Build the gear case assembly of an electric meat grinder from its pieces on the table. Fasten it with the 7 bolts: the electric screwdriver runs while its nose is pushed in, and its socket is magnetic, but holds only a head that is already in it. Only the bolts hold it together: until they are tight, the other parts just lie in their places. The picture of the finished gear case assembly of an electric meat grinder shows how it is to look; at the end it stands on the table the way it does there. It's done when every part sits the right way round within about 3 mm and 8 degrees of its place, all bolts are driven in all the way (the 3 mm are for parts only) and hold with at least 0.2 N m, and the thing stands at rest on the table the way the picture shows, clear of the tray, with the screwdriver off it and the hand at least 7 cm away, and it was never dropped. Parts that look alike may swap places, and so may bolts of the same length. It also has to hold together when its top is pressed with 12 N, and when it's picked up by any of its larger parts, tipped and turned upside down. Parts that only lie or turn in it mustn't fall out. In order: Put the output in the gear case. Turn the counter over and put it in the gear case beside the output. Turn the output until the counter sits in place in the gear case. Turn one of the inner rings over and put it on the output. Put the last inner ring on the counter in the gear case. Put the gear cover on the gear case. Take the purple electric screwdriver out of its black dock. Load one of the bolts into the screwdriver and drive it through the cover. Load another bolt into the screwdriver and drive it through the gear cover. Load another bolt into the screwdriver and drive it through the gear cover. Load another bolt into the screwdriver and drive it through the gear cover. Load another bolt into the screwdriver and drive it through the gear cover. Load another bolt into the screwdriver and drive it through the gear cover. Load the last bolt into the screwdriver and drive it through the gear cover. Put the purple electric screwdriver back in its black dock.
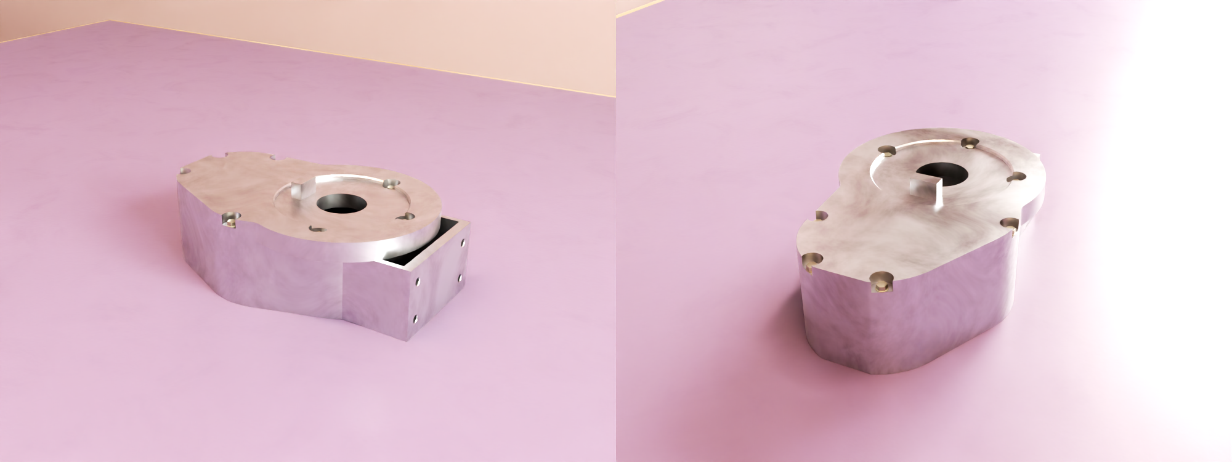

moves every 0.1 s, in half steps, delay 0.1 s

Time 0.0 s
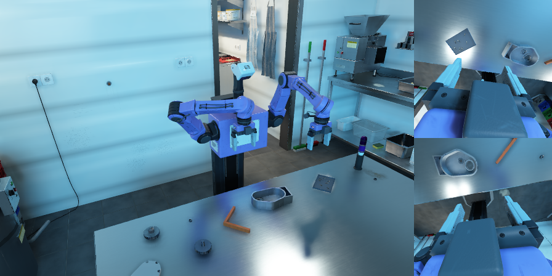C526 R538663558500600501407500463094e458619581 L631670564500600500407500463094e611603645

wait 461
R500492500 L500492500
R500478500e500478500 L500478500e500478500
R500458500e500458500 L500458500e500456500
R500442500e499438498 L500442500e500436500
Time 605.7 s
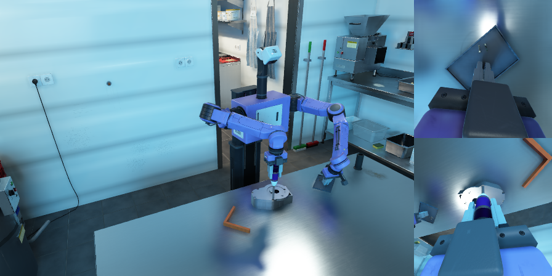C526 R572691534500600500402500480035e498620572 L657740583493591542599500515005e681652632

R499498504
L501502502500500500495
R497498499
R499500496
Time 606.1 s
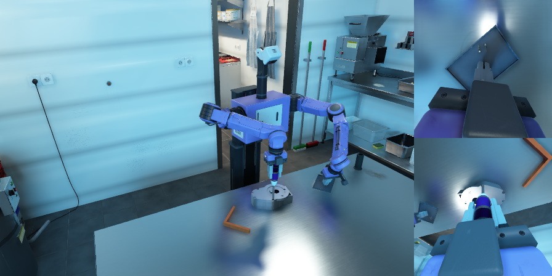C526 R571691534500600500402500479035e498620572 L657740583493591542599500516002e681652632

R501500496
R504498499
R504498501
R503500503
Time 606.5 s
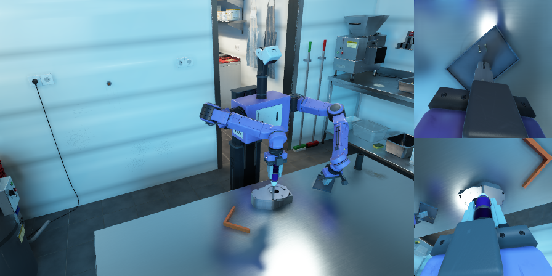C526 R572691533500600500402500480035e499620572 L657740583493591541599500516002e681652632

R499500504
hold
R498502501
hold
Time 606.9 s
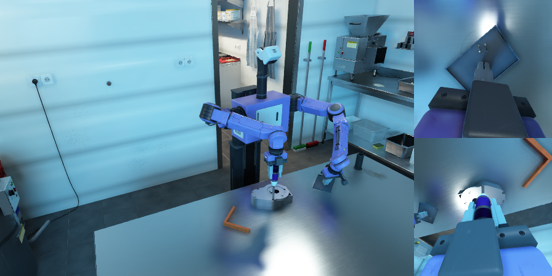C526 R572692534500600500402501479035e498620572 L657740583493591542599500516002e681652632

hold
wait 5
R500502500
R500506500
R500510500
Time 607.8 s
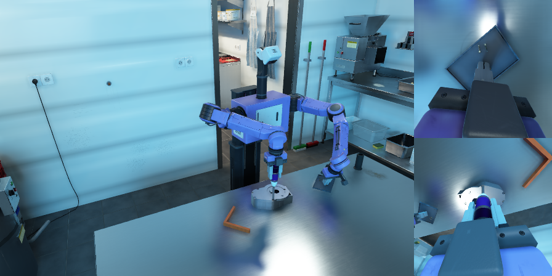C526 R571692534501600500402501479035e498620572 L657740583493591541599500516002e681652632

R500512500
R501512502
R500512500
R500512500 L500502500
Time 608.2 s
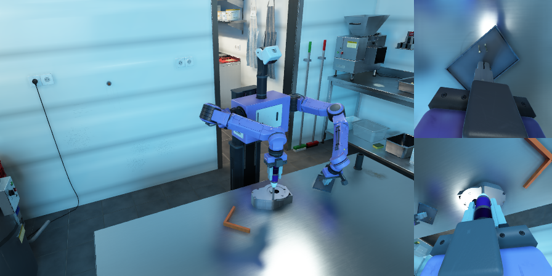C526 R572694534500600500402500480035e499621572 L657740583493591541599500516002e681652632

hold
R500506500
hold
hold
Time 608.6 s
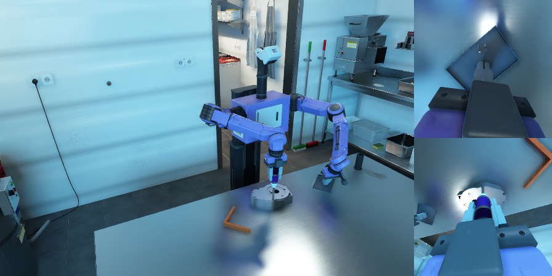C526 R572694534500600500402500480035e499621572 L657740583493591542599500516002e681652632

hold
hold
Re534440524
R500508500
